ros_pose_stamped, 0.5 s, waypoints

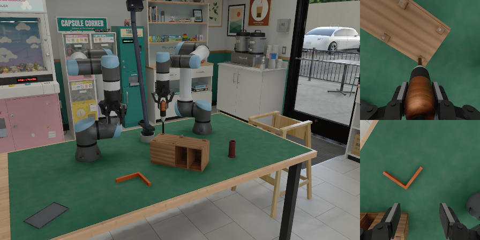R 430 -356 330, 0 0 -100, -76 -64 0, 55. L 275 -17 318, -1 -1 -100, -33 -94 1, 33. Camera 1676 -737 758, -81 48 -32, 51 86 0
right_pose: {position: {x: 0.4297, y: -0.3561, z: 0.3304}, orientation: {x: 0.907, y: -0.421, z: 0.001, w: 0.000}}
right_gripper: {position: 0.0549}
left_pose: {position: {x: 0.2750, y: -0.0169, z: 0.3184}, orientation: {x: 0.986, y: -0.168, z: -0.003, w: 0.003}}
left_gripper: {position: 0.0334}

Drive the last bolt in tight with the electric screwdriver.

left_pose: {position: {x: 0.2827, y: -0.0105, z: 0.3455}, orientation: {x: 0.989, y: -0.151, z: 0.000, w: 0.002}}
left_gripper: {position: 0.0002}
